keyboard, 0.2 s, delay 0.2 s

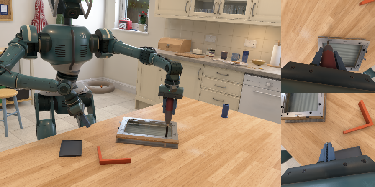R -215 518 1205, 49 87 8, 15 0 -99, 2. L 166 430 1224, 0 100 -1, -97 0 26, 35. Base. Camera 614, 2 28 96, 100 -7 0

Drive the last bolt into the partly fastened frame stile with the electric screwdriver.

R> x2 L> a34 r7 w1 k2 e3 j6 x34
